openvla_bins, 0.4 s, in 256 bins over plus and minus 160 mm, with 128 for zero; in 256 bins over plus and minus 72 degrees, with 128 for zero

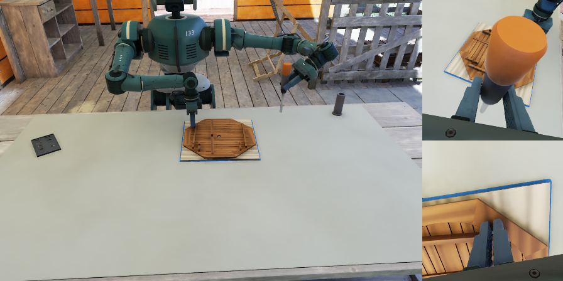R -84 -80 1488, 3 84 55, -8 -54 84, 5. L 299 -225 1316, -78 60 20, -21 -54 81, 29. Base. Camera 793, -1 -83 -55

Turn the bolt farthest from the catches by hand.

128 118 123 128 128 128 45 128 128 128 128 128 128 0 128 128 128
